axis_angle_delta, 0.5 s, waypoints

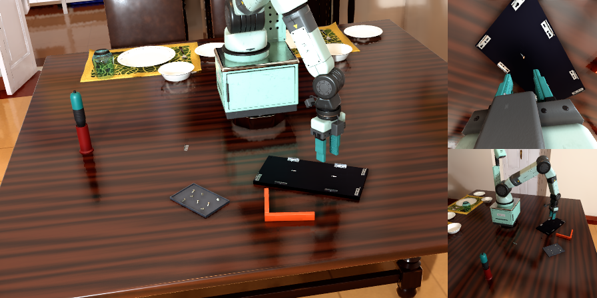R 436 126 74, 0 0 -100, 52 -85 0, 46. Camera 1885 -324 947, -87 9 -49, 14 99 -6

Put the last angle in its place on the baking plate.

position: -4.9 -11.9 0.0; rotation: -0.01 -0.01 -1.00 33.9
